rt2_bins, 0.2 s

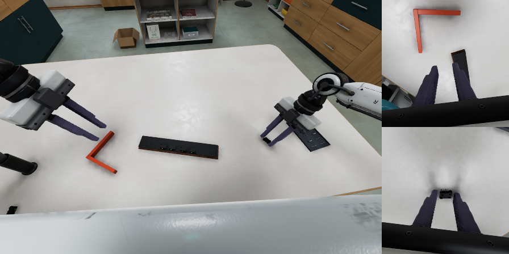R 410 -330 17, -12 29 -95, -92 -39 0, 35. L 381 261 170, 0 -33 -95, 95 -30 11, 31. Base. Camera 141 -4 528, 56 -3 -83, -5 -100 0

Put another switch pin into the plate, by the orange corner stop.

0 128 128 128 128 128 128 255 128 128 128 128 128 128 192 128 128 128
